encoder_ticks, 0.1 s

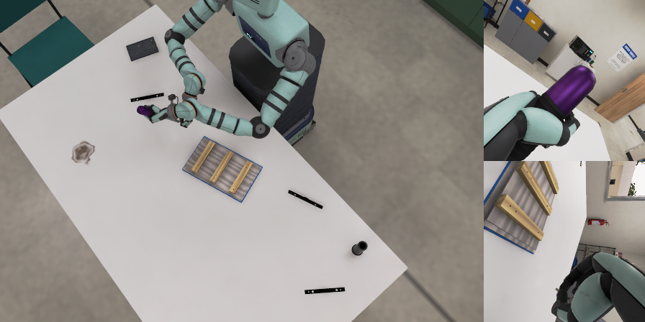R joints 65 26 -54 102 43 -85 22, 568 22 162, 63 -28 -73, 40 92 0, 0, tips 15 34 90, 16 45 91, 6 36 58. L joints 68 28 -42 85 47 -42 134, 658 -63 299, 21 -97 -12, -93 -23 28, 0, tips 30 -50 88, 16 -29 66, 5 -26 63. Torso joints 220. Base. Camera 833 875 1909, -19 -29 -94, -76 65 -5
2788,2339,1432,3208,2540,1079,2300,0,15,34,90,16,45,91,6,36,58,2826,2370,1565,3011,2579,1568,3578,0,30,-50,88,16,-29,66,5,-26,63,220,0,0,2048

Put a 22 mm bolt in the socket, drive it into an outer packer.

2788,2339,1432,3208,2539,1079,2300,0,15,36,89,16,43,90,6,36,58,2844,2368,1564,2999,2595,1561,3574,0,29,-63,80,17,-39,42,6,-36,43,220,0,0,2048
